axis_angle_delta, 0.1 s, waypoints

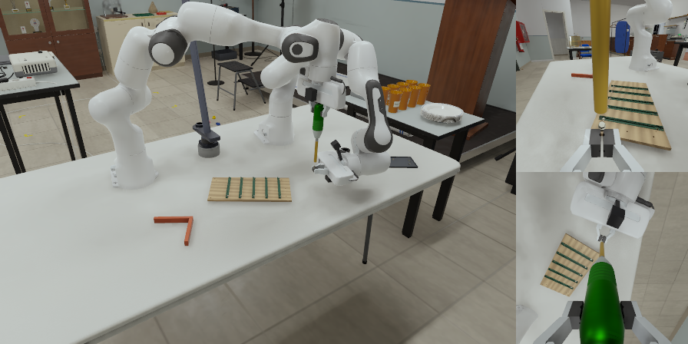R 540 157 341, 1 -2 -100, 100 0 1, 36. L 543 166 115, -35 -94 0, -94 35 0, 2. Camera 1429 -676 786, -73 48 -49, 55 83 0

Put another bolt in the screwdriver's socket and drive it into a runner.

right position: 0.0 0.1 -0.7; rotation: -0.63 0.75 0.22 0.2; gripper: 0.0
left position: 0.0 0.0 0.1; rotation: 0.95 -0.32 -0.02 0.7; gripper: 0.5
